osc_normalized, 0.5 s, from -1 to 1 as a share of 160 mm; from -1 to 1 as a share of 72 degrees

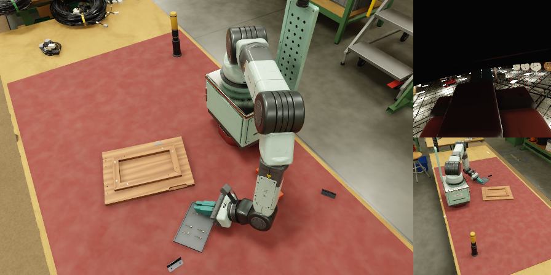R 331 223 781, 54 -72 -44, 80 60 0, 7. Camera 552 655 1690, -33 -57 -76, -86 51 -1

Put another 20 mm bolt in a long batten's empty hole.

[0.000, 0.000, 0.000, 0.000, 0.000, 0.000, 1.00]
